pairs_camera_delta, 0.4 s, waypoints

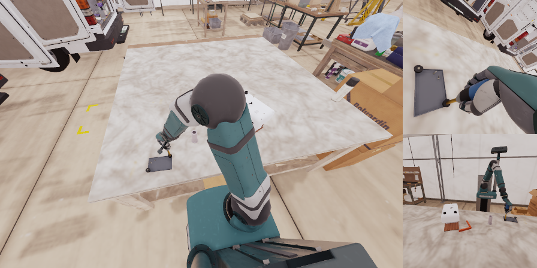R -203 68 773, 7 60 79, -75 -49 44, 28, tips 14 25 124, 24 68 125, 6 68 125. Base. Camera 800, 0 -60 -80

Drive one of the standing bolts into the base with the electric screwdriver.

position x=+1 y=+2 z=+2 rotation rx=-0.2 ry=+0.1 rz=+0.0 grip=-15 thumb thumb_x=+3 thumb_y=+30 thumb_z=-10 index index_x=-1 index_y=-14 index_z=-4 middle middle_x=+0 middle_y=-13 middle_z=-5 | base forward=+0 left=+0 turn_left=+0.0
